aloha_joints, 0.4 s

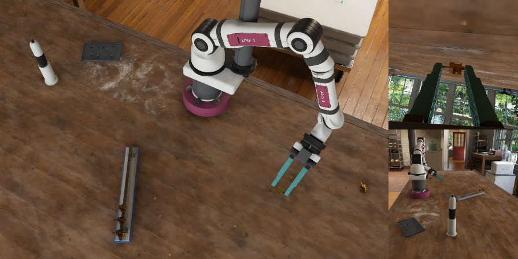R joints -87 58 98 -85 72 128, 216 364 797, 79 -19 -59, 18 98 -8, 34. Camera 763 382 1848, -48 -27 -84, -49 87 -1
[-1.513, 1.012, 1.715, -1.489, 1.258, 2.232, 0.42]

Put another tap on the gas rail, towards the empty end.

[-1.338, 1.009, 1.623, -1.212, 1.425, 1.640, 0.30]
